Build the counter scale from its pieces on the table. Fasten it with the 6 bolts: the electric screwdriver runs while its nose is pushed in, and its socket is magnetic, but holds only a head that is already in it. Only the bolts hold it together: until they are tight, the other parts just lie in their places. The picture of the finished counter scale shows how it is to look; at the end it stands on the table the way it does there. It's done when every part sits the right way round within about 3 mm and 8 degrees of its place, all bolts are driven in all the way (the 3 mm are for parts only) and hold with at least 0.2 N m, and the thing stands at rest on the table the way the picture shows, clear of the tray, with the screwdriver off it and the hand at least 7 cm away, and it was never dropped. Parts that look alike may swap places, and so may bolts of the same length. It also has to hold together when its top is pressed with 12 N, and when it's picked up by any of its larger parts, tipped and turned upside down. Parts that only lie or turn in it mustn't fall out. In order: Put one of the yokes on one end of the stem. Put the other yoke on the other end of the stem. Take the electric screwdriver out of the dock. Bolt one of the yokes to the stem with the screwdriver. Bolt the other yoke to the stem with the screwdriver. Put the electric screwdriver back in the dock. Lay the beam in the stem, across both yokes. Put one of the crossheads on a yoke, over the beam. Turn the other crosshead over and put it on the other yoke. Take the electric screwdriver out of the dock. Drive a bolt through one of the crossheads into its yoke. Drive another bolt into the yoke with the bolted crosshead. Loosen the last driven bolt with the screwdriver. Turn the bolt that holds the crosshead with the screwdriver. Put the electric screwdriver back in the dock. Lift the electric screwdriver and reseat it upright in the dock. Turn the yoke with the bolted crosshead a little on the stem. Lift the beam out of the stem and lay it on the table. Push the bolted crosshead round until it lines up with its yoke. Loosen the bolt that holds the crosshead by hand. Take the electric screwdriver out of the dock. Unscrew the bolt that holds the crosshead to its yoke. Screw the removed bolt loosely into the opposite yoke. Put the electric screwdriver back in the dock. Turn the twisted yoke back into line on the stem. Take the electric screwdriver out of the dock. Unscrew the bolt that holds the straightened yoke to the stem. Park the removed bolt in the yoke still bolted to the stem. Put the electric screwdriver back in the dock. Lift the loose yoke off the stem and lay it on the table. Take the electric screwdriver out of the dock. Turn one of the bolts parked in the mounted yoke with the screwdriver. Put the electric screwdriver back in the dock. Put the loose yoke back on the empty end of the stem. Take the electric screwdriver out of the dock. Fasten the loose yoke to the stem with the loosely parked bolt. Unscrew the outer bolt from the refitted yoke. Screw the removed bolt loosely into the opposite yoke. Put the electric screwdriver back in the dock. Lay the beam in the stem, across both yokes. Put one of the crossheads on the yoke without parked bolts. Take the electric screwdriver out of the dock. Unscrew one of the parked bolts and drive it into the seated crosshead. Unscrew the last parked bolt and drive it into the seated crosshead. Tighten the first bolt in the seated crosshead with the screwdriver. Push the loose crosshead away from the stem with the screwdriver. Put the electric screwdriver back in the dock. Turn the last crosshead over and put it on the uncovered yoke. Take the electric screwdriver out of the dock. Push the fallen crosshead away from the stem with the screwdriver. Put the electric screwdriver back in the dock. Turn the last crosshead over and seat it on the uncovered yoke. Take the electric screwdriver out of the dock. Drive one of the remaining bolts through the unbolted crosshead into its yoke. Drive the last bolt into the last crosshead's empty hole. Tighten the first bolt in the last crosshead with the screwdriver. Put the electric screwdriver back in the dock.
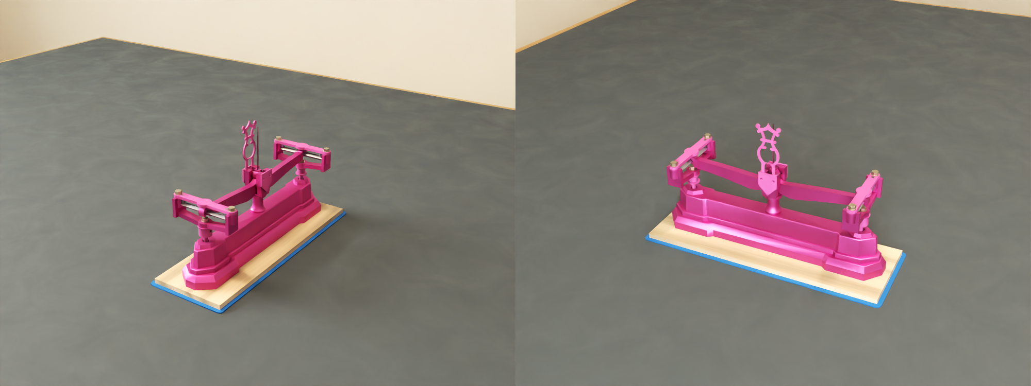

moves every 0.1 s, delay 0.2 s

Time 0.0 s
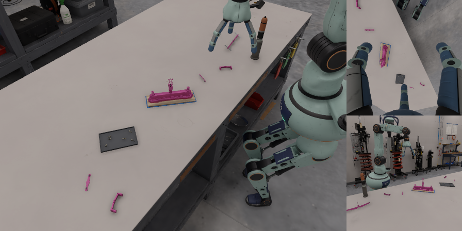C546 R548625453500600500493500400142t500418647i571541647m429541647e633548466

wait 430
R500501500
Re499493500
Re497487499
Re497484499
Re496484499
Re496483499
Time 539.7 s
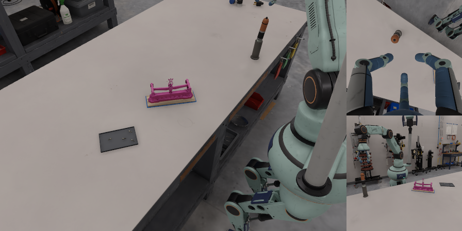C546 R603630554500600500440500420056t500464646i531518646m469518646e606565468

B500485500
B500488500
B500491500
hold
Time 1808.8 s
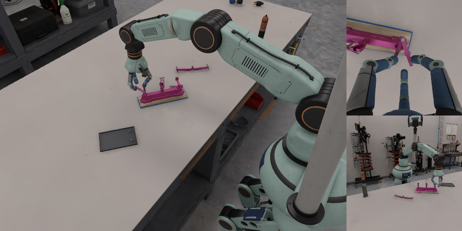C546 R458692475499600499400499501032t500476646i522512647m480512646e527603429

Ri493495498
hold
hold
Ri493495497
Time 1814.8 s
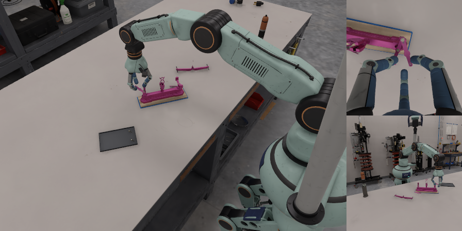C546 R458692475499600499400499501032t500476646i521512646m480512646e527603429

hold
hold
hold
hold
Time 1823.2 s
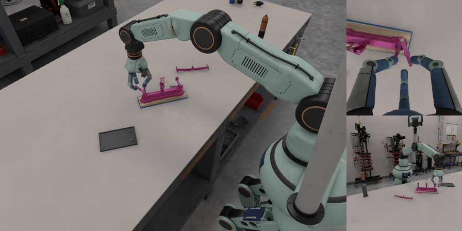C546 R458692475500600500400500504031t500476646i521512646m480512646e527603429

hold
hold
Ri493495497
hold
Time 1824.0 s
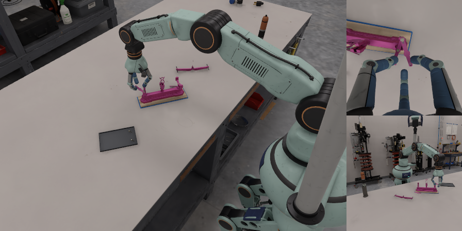C546 R458692475500600500400500504032t500476646i521512646m480512646e527603429

hold
R501500502
hold
hold
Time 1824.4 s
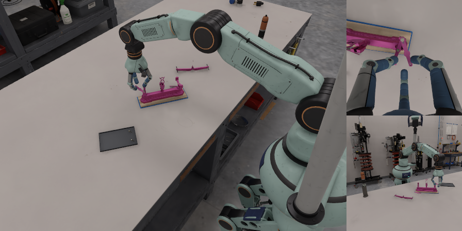C546 R458692476500600500400500504032t500476646i521512647m480512646e527603429

hold
hold
hold
Ri493494496
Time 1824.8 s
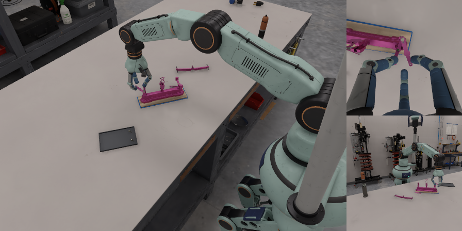C546 R458692476500600500400500504032t500476646i521512647m480512646e527603429

hold
hold
hold
hold
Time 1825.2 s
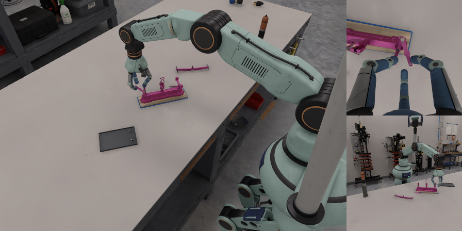C546 R458692476500600500400500504032t500476646i521512647m480512646e527603429

hold
Ri493495497
hold
hold
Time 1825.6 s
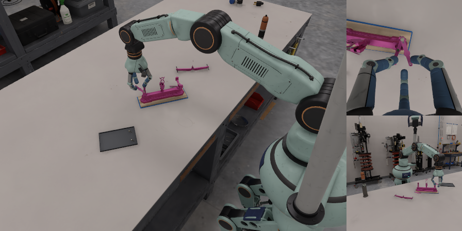C546 R458692476500600500400500504032t500476646i521512647m480512646e527603429

hold
hold
hold
hold
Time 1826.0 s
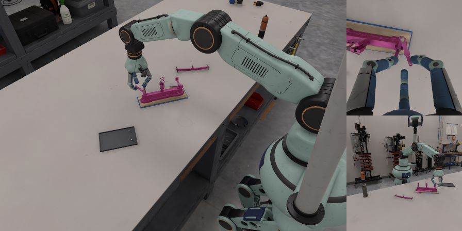C546 R458692476500600500400500504032t500476646i521512647m480512646e527603429

hold
hold
hold
hold
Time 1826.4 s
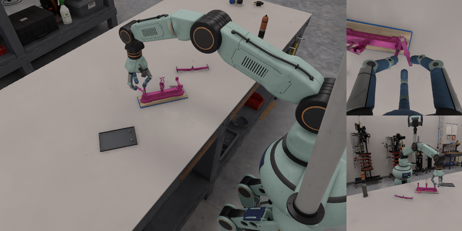C546 R458692476500600500400500504032t500476646i521512647m480512646e527603429

hold
hold
hold
hold
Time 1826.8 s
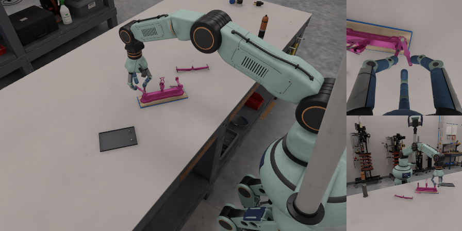C546 R458692476500600500400500504032t500476646i521512647m480512646e527603429

hold
hold
hold
hold
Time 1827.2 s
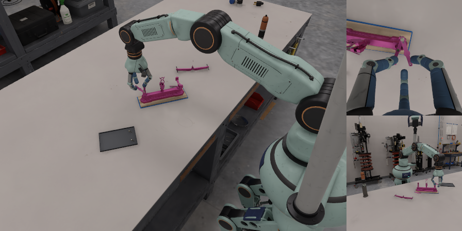C546 R458692476500600500400500504032t500476646i521512647m480512646e527603429

Ri492496497
hold
hold
Ri493495497
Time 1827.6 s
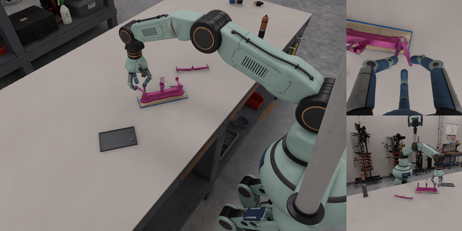C546 R458692476500600500400500504032t500476646i521512647m480512646e527603429

hold
hold
hold
hold
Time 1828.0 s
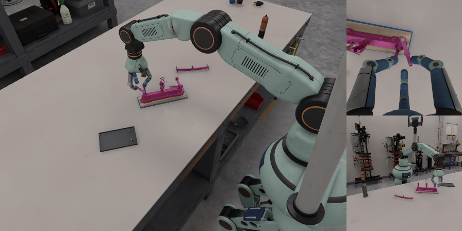C546 R458692476500600500400500504032t500476646i521512647m480512646e527603429

hold
hold
R502500502500501500500
hold
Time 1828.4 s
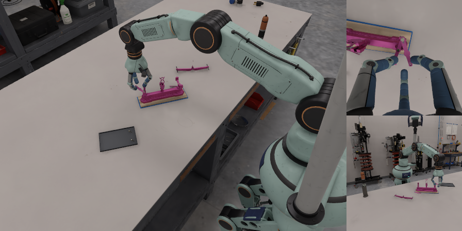C546 R458692476500600500400500504032t500476646i521512647m480512646e527603429

R502500502500501500500
R502500501500502500500
Ri493494497
hold
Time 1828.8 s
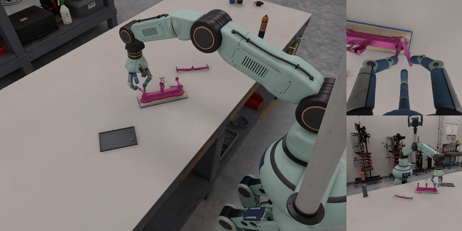C546 R458692476500600499400500506032t500476646i521513647m480512646e527602429

R502501502
hold
hold
hold
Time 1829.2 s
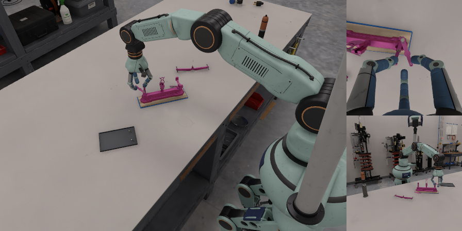C546 R459692476500600499400500506032t500476646i521513647m480512646e527602429

hold
Ri492493496
hold
hold
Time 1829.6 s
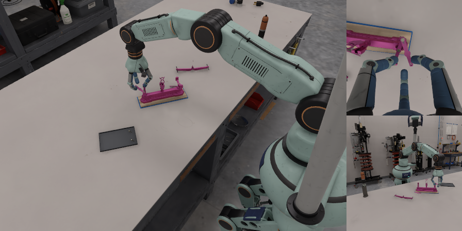C546 R459692476500600499400500506032t500476646i521513647m480512646e527602429

hold
hold
Ri491492496
hold
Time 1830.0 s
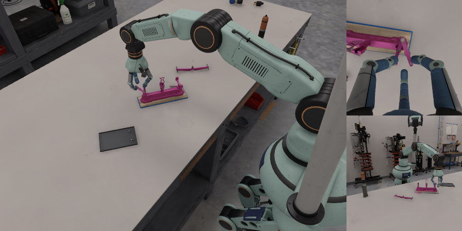C546 R459692476500600499400500506032t500476646i521513647m480512646e527602429

hold
hold
hold
hold
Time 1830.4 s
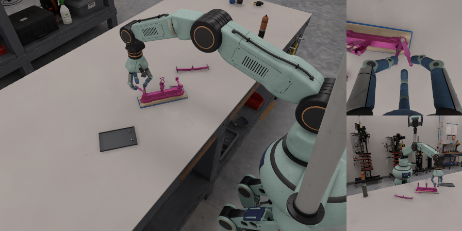C546 R459692476500600499400500506032t500476646i521513647m480512646e527602429

hold
hold
Ri491492496
hold
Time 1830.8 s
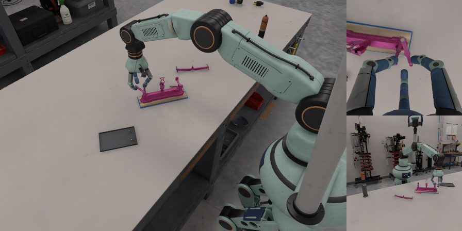C546 R459692476500600499400500506032t500476646i521513647m480512646e527602429

hold
Ri490491496
hold
hold
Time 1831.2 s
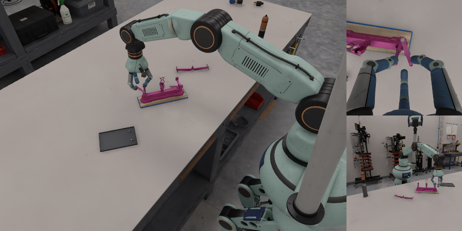C546 R459692476500600499400500506032t500476646i521512647m480512646e527602429

hold
hold
hold
hold
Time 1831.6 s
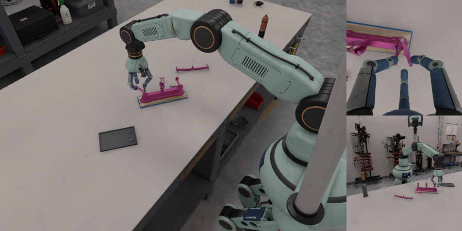C546 R458692476500600499400500506032t500476646i521512647m480512646e527602429

hold
hold
hold
hold
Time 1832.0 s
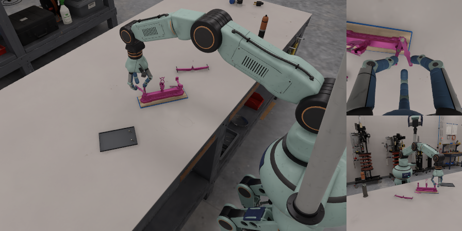C546 R458692476500600499400500506032t500476646i521512647m480512646e527602429

hold
hold
hold
Ri491492495
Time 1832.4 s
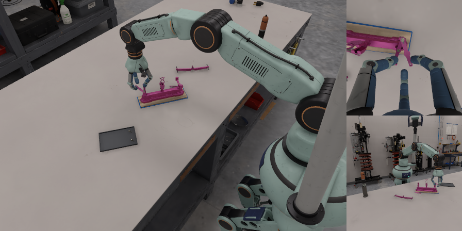C546 R458692476500600499400500506032t500476646i521512647m480512646e527602429

hold
hold
hold
hold
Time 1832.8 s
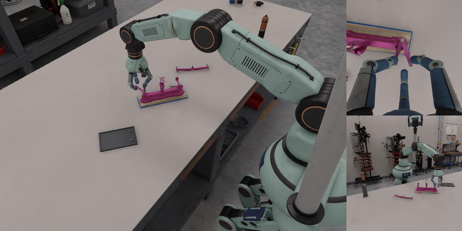C546 R458692476500600499400500506031t500476646i521512646m480512646e527602429

hold
hold
hold
hold
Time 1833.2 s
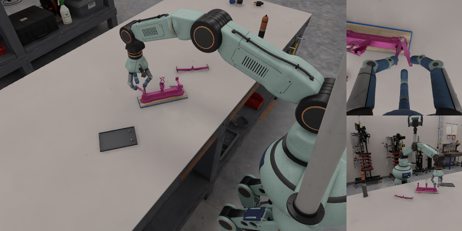C546 R458692476500600499400500506031t500476646i521512646m480512646e527602429

hold
hold
hold
hold
